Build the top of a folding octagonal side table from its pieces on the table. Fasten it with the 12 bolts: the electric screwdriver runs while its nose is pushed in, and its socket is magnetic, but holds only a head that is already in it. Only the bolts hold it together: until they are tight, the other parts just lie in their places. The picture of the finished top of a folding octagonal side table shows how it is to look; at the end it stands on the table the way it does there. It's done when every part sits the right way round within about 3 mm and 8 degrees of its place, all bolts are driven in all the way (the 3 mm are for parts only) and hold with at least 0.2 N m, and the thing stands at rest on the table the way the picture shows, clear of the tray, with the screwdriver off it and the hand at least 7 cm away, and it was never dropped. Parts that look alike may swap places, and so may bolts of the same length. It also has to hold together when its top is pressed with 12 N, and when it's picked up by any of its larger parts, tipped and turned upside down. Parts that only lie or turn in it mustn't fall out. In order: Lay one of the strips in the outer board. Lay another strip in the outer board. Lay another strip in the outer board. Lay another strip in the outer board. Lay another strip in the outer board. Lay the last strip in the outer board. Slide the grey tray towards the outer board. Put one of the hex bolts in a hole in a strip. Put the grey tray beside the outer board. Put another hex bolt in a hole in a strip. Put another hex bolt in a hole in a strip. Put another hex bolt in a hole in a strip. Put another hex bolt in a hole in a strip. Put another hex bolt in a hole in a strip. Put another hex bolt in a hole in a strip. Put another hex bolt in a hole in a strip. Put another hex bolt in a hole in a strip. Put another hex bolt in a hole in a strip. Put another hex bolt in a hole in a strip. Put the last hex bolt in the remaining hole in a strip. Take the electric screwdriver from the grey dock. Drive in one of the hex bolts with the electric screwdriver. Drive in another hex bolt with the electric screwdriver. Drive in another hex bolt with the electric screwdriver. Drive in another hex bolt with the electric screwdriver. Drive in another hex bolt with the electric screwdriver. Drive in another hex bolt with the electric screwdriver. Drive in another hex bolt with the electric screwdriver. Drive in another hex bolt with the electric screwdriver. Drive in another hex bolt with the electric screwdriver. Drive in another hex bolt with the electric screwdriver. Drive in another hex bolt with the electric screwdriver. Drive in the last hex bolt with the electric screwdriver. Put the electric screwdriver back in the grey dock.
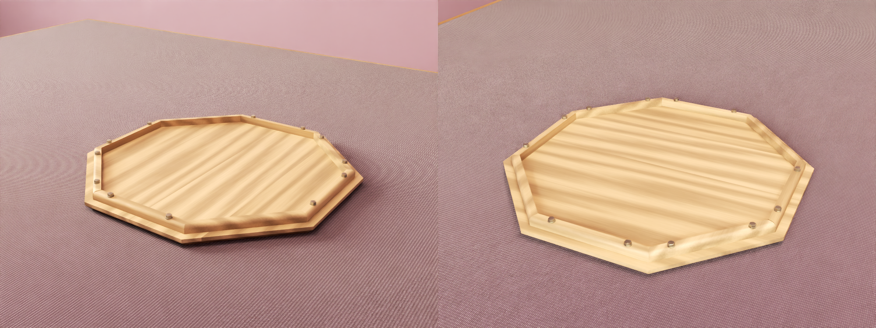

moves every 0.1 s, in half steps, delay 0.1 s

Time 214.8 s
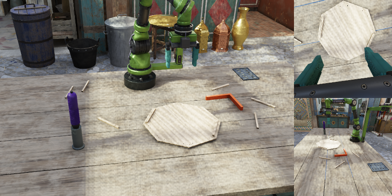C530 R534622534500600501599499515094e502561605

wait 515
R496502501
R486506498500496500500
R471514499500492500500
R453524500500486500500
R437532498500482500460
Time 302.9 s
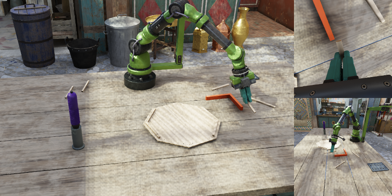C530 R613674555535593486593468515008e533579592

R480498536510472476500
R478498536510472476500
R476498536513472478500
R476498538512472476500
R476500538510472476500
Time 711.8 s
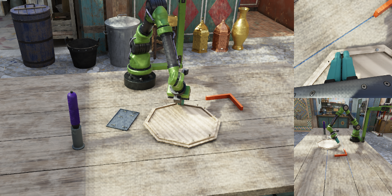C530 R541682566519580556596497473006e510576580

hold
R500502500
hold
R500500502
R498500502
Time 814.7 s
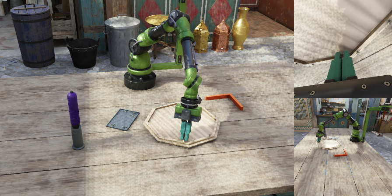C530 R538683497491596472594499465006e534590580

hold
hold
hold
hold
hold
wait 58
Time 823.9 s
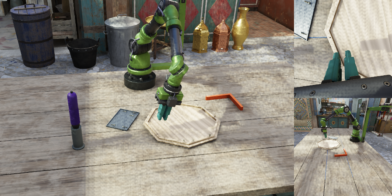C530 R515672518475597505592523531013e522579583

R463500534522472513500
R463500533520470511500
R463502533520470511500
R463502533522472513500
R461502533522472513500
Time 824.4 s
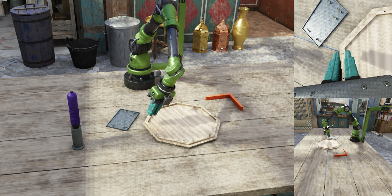C530 R505672528462591515577523559013e521577584

R462504531522470511500
R464508530520470511500
R465510532520472513500
R465510532522472513500
R464512530522470511500
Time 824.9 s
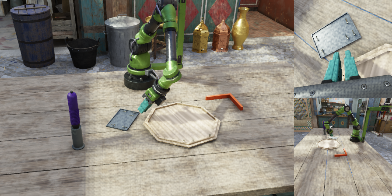C530 R495674536447583520556516582013e521577585

R464512530520470511500e513502504
R466510530520472511500
R470510527518476511500
R475514522515480508500
R480516515511484506500
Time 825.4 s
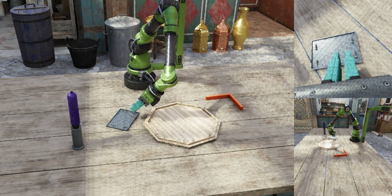C530 R485677544435573519532504595013e523577586

R487518510507490503500
R495520505504494501500
R498518500
R500514500
R502508500
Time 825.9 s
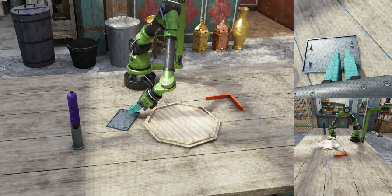C530 R483682546432571518525500597013e525580584

hold
hold
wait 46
R500502500
R500506502500502500500
R500508502
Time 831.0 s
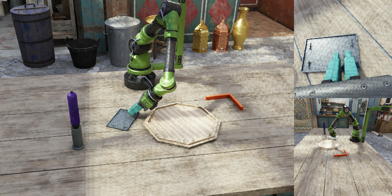C530 R483683546432571518525500597013e525580583

R500508500500502500500
R500508498
R500506500500502500500
R500506500
R500504500
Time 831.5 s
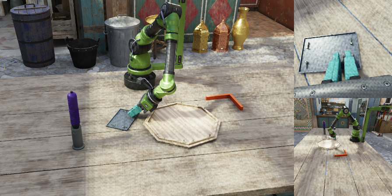C530 R483685546432571519527500596013e525582582

hold
R500500500500500500487
hold
hold
hold
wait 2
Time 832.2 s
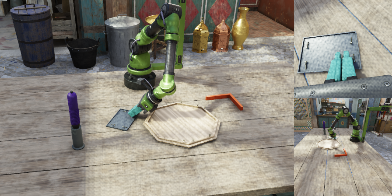C530 R483685546432571519527500596006e525582581

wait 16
R500498502
R500490502
R502480500498502500500
R503468495496504499500
R507464491491508497500
R510470486487512494500
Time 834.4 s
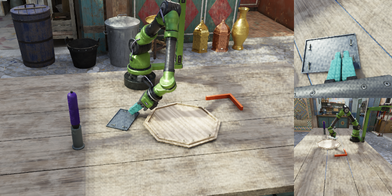C530 R484681546433571519528501596006e524579584

R515480481482516491500
R518486477478522487500
R522490474475524486500
R522492474475524486500
R522492472475524486500
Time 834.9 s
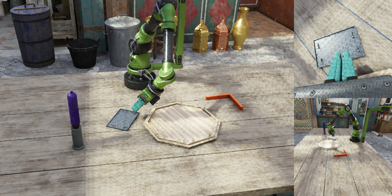C530 R488676540443580516545514588006e520575587

R522492472474524488500
R522492472474522488500
R522494472473522486500
R521496470475524486500
R522496472475524486500
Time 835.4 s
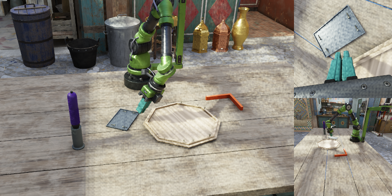C530 R494674533456589507565527571006e518572589

R522496472473524486500
R522498474473524486500
R522498474475524486500
R524498474475522486500
R524498474473522486500
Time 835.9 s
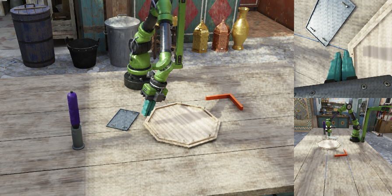C530 R500673525468594493583531547006e516571591

R524500474473524486500
R522500474473524486500
R522502474475524486500
R524502472475524486500
R526502471476524488500
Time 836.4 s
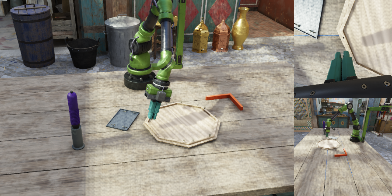C530 R506673518477594476594528519006e518570593

R524504472474522488500
R524506474473522486500
R522506476473524486500
R522506474475524486500
R522508474475524486500
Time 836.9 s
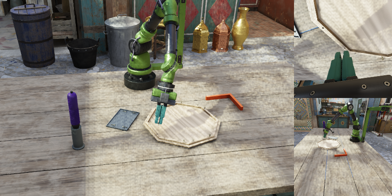C530 R513674511481589459598517492006e524573594

R522508476476522488500
R521508478478518489500
R515508483484514490500
R510510486489512494500
R507516491491508497500
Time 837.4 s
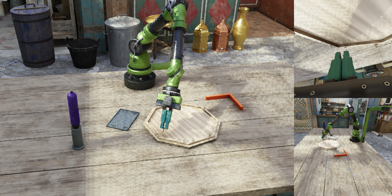C530 R518676504481581445596503471006e533578594

R503520495496504499500
R502518500
R500514500
R500510500
R500506502
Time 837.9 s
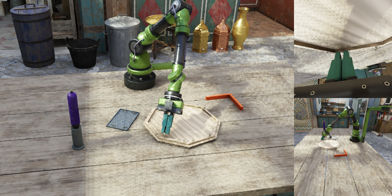C530 R519680503480579443595500467006e537582593

hold
R500502500
hold
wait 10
R500502500
R502504500
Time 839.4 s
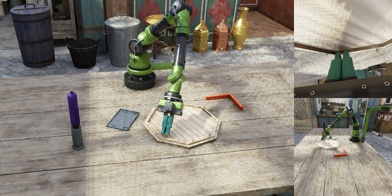C530 R519681503480580443595500467006e537583593

hold
R502502500
R500502498
R500502498
hold
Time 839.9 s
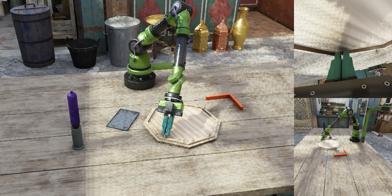C530 R519682503480580443595500467006e538583592

R500502502
hold
R498502500
hold
R500502498
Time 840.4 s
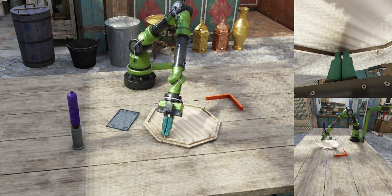C530 R519683503480580443595500467006e538583592

hold
R502502500
hold
R500502502
R500504500
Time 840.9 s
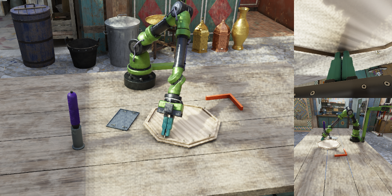C530 R519683503480580443594500467006e538584592

R500506500
hold
hold
hold
hold
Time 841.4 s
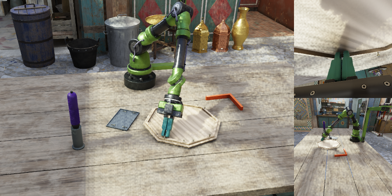C530 R519684503480580443595500467006e538584591

hold
hold
hold
hold
hold
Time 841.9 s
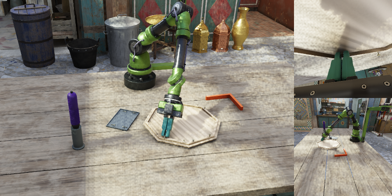C530 R519684503480580443595500467006e538584591

hold
hold
hold
hold
hold
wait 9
